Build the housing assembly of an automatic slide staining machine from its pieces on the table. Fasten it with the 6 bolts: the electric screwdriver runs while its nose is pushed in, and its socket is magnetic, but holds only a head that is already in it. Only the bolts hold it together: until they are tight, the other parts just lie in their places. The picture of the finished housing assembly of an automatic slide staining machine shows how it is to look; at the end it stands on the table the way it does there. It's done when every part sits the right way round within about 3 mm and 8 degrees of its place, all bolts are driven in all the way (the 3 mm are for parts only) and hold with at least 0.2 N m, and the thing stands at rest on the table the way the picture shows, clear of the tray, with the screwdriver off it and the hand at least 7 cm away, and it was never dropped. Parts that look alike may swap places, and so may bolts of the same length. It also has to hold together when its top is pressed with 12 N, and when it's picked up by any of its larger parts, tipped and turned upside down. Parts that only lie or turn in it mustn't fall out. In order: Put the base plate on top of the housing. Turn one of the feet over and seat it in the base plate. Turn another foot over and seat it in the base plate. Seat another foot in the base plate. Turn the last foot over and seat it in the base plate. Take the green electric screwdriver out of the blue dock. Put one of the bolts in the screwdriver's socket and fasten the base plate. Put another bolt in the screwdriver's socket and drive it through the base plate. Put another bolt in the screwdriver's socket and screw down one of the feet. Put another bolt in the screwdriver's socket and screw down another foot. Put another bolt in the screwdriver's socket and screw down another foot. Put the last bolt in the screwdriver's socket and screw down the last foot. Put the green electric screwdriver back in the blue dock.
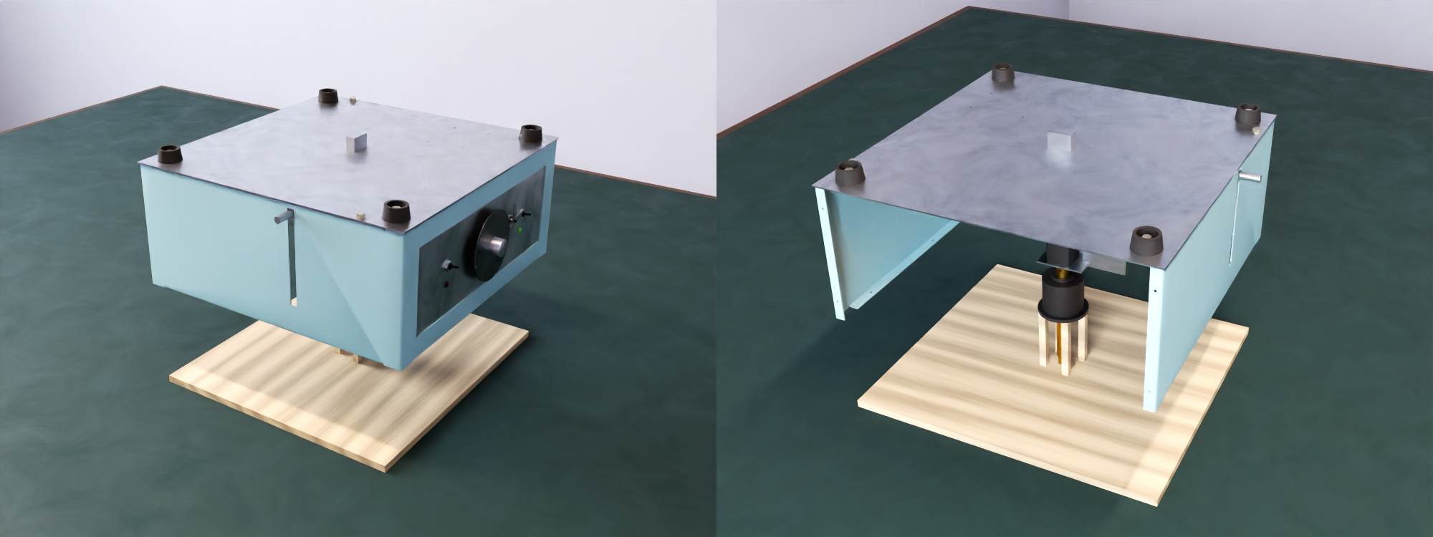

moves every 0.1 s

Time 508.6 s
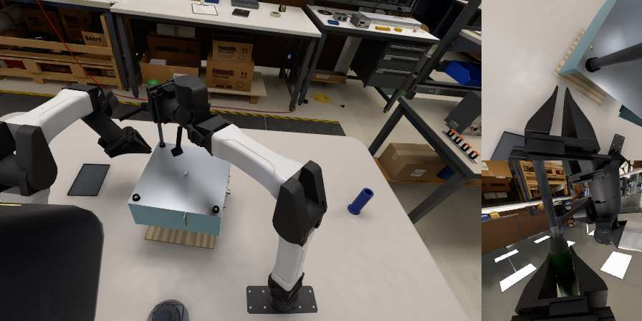C545 R448595397428505569431506427029 L442645395550587500524486404014

R499507500498500498500 L491502500502501502500
R500518499495500495500 L482503500505504503500
R503530498492500491500 L470504500508506505500
R504540495489500488500 L461505500510508507500
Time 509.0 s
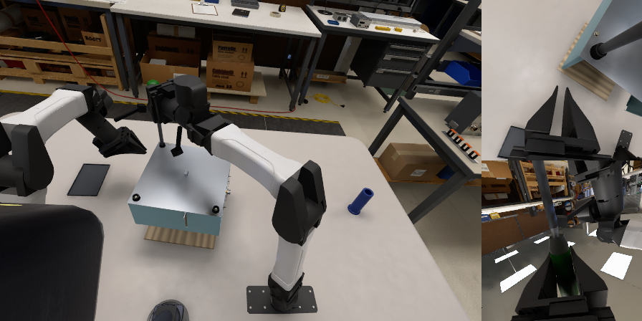C545 R447596397427506569432506427029 L435646395546589503520492402014

R507550493485500485500 L457505499510509508500
R509555492484500484500 L460504498509508508500
R509556491484500484500 L470502498507506506500
R509554492 L480501499505504504500
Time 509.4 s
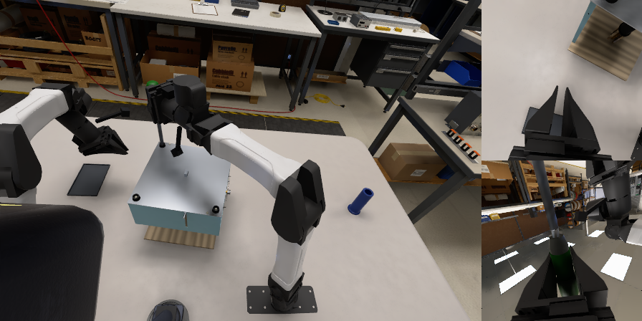C545 R447598397427508568432506427029 L421647393538592508511505401014

hold
R509553491
L499500500
hold
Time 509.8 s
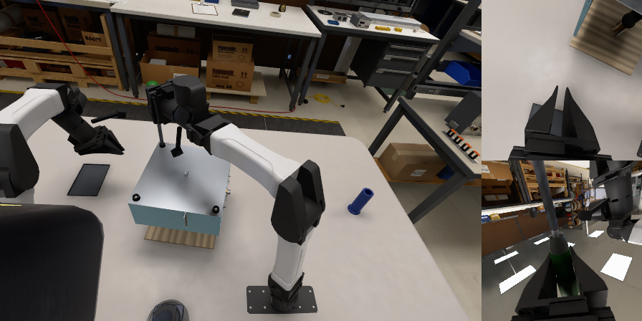C545 R447598397427508568432506427029 L419648393537593509509506401014

R509554491
hold
hold
hold
